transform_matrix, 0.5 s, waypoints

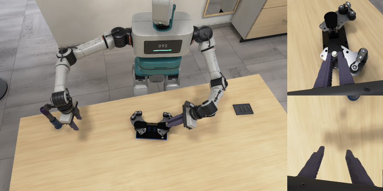R 471 -487 149, 0 0 -100, -99 10 0, 55. L 483 26 125, -6 -65 -76, -99 10 -1, 13. Base. Camera 926 -127 1114, -54 1 -84, 4 100 -1
right matrix: -0.103 -0.995 0.003 0.471 -0.995 0.103 0.000 -0.487 0.000 -0.003 -1.000 0.149; gripper: 0.055
left matrix: -0.083 -0.995 -0.058 0.483 -0.751 0.101 -0.652 0.026 0.655 -0.010 -0.756 0.125; gripper: 0.013
base: 0.000 0.000 0.000

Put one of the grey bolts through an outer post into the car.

right matrix: -0.103 -0.995 0.007 0.471 -0.995 0.103 0.000 -0.486 -0.001 -0.007 -1.000 0.149
left matrix: -0.089 -0.994 -0.059 0.483 -0.753 0.106 -0.649 0.025 0.652 -0.013 -0.759 0.122; gripper: 0.000
